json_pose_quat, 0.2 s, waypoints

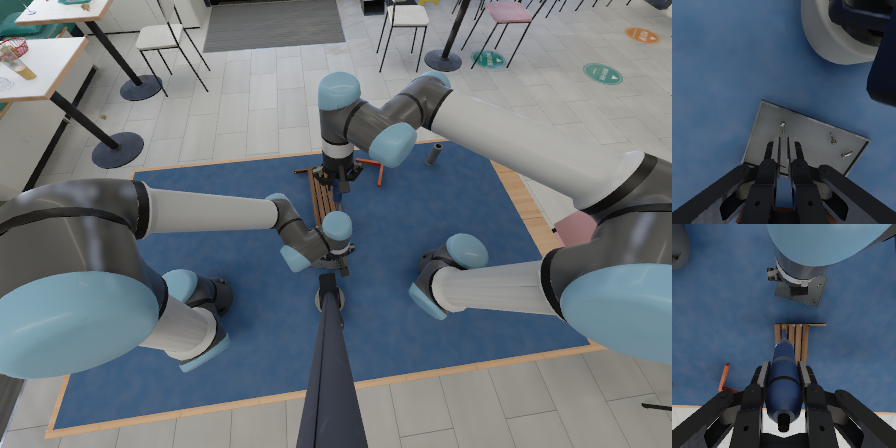R 280 -62 305, 0 0 -100, -5 100 0, 30. L 144 -44 44, 0 0 -100, -16 99 0, 8. Camera -99 -8 843, 43 -6 -90, -13 -99 0
{"right": {"position": [0.280, -0.062, 0.305], "rotation": [0.001, 0.024, -1.000, 0.000], "gripper": 0.030}, "left": {"position": [0.144, -0.044, 0.044], "rotation": [0.002, -0.078, 0.997, 0.001], "gripper": 0.008}}

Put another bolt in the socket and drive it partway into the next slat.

{"right": {"position": [0.280, -0.062, 0.306], "rotation": [0.002, 0.024, -1.000, 0.000], "gripper": 0.000}, "left": {"position": [0.145, -0.044, 0.043], "rotation": [0.001, -0.078, 0.997, -0.001], "gripper": 0.009}}
